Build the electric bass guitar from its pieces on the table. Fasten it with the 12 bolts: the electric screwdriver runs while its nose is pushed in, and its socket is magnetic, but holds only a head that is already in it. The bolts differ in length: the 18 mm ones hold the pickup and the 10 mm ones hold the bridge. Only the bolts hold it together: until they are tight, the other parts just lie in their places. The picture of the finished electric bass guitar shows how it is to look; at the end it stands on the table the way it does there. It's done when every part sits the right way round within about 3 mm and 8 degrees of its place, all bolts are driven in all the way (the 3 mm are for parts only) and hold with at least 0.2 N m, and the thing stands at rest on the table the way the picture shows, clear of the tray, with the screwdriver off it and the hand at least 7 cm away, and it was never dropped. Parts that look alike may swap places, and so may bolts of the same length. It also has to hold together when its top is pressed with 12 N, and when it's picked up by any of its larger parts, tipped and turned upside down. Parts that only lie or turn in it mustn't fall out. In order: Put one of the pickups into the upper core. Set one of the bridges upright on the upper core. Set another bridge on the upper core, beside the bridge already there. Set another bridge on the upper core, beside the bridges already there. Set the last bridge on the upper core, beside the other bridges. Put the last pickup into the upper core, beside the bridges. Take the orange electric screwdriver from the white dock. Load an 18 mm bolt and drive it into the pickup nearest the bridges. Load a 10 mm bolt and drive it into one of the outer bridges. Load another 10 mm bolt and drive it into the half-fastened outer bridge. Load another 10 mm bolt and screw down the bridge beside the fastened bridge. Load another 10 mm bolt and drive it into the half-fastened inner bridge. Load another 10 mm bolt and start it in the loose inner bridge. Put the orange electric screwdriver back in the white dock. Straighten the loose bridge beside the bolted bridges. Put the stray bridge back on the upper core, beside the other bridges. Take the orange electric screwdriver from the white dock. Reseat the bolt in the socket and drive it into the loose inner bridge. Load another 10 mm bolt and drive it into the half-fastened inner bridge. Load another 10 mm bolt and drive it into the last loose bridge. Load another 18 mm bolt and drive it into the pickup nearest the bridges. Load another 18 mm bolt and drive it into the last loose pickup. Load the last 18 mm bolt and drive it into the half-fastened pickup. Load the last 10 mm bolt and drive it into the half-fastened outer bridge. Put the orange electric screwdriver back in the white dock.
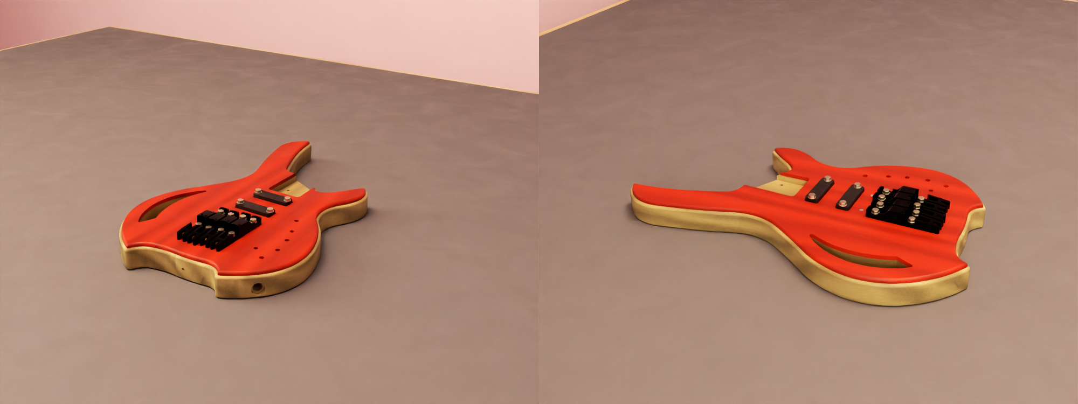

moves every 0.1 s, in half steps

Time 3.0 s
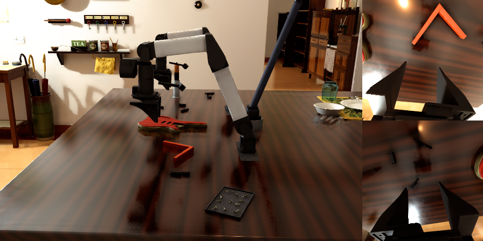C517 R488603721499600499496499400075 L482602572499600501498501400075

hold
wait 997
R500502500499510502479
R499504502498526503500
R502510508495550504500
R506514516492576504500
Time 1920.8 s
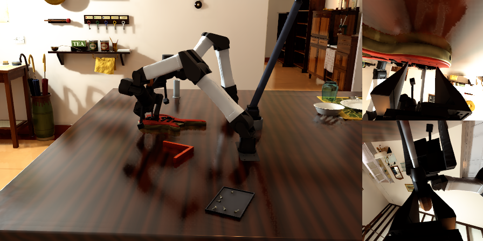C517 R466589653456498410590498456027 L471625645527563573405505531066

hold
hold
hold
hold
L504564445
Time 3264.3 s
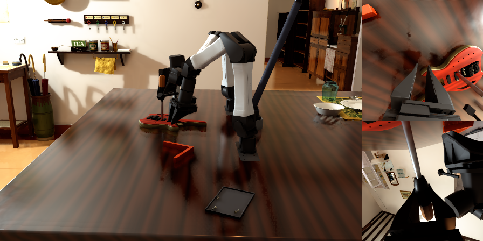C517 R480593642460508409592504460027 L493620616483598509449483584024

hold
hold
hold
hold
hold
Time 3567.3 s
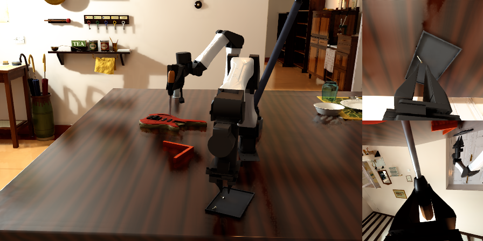C517 R490588646468505406594507468027 L535623473497600497596502472016

L504472505495622507500
L502476501495628507500
L499480497494628505500
L499482494492628504500
L496488492492628504500
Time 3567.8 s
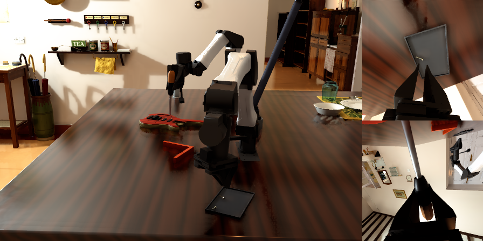C517 R490588646468505406594507468027 L535619474492600498556502417016

L494492491491628506500
L491498492491628506500
L488502492493630507500
L486506493493628507500
L483510493494624508500
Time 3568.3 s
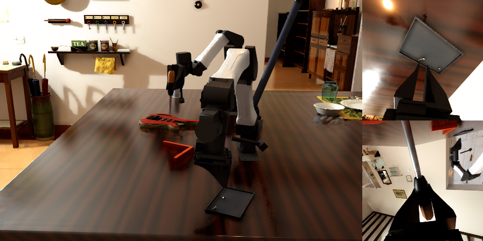C517 R490588646468505406594507468027 L534619474490599502489501401016

L483514496494614508500
L483518496494598508500
L490524500497572508500
L493530503499548504500
L496528499
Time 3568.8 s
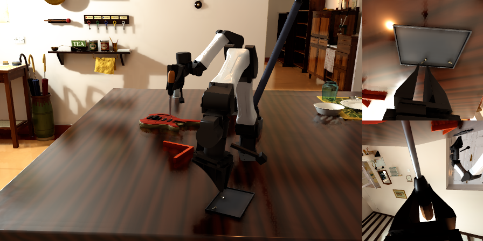C517 R490588646468505406594507468027 L533624476490599508447501415016

L496524495
hold
hold
hold
hold
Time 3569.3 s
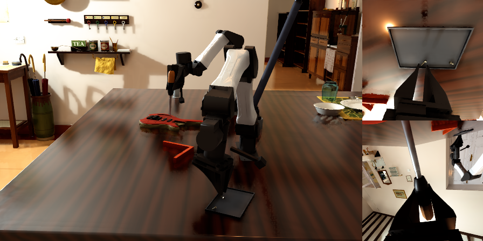C517 R490588646468505406594507468027 L533626475489599508442500419016

hold
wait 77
L496504495
L496508492
L494512491
L493514493
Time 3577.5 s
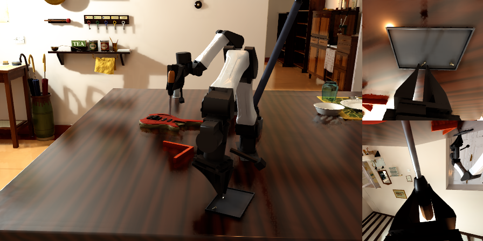C517 R490588646468505406594507468027 L533627475490599508442501419016

L495514494
L496514495
L499516494
L499514494
L498512496
